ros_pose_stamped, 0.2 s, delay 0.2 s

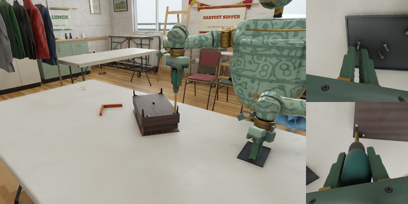R 511 -275 255, 1 0 -100, -32 -95 0, 34. L 511 101 29, 15 -4 -99, -96 23 -15, 9. Base. Camera 1269 240 515, -70 -61 -36, -65 76 -1
right_pose: {position: {x: 0.5112, y: -0.2752, z: 0.2549}, orientation: {x: 0.987, y: -0.162, z: 0.003, w: 0.000}}
right_gripper: {position: 0.0341}
left_pose: {position: {x: 0.5114, y: 0.1013, z: 0.0286}, orientation: {x: -0.618, y: 0.783, z: -0.059, w: 0.047}}
left_gripper: {position: 0.0086}
base: {forward: 0.0000, left: 0.0000, turn_left: 0.000}

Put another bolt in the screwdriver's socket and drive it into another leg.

right_pose: {position: {x: 0.5110, y: -0.2754, z: 0.2556}, orientation: {x: 0.987, y: -0.162, z: 0.002, w: 0.002}}
right_gripper: {position: 0.0000}
left_pose: {position: {x: 0.5113, y: 0.1013, z: 0.0287}, orientation: {x: -0.618, y: 0.783, z: -0.059, w: 0.047}}
left_gripper: {position: 0.0096}
base: {forward: 0.0000, left: 0.0001, turn_left: 0.000}
